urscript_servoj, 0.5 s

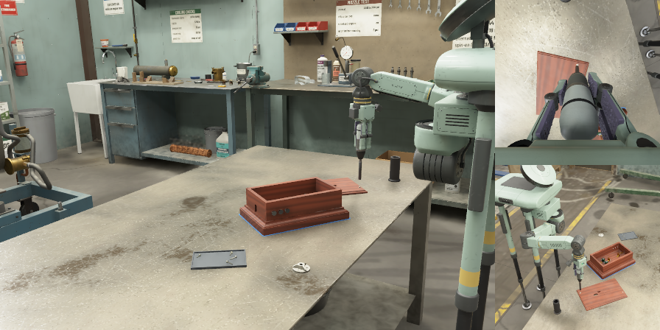R joints 95 105 -76 95 -73 102 127, 584 -354 947, 0 0 -100, -85 53 0, 35. Torso joints 587. Base. Camera -55 1309 1359, 55 -79 -27, -82 -57 -3
servoj([1.6510, 1.8341, -1.3226, 1.6664, -1.2822, 1.7836, 2.2132])
rq_move(180)
set_torso([0.587])
set_base([0.000, 0.000, 0.0000])

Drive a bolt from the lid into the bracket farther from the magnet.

servoj([1.6621, 1.8148, -1.3414, 1.6949, -1.2994, 1.7612, 2.2211])
rq_move(255)
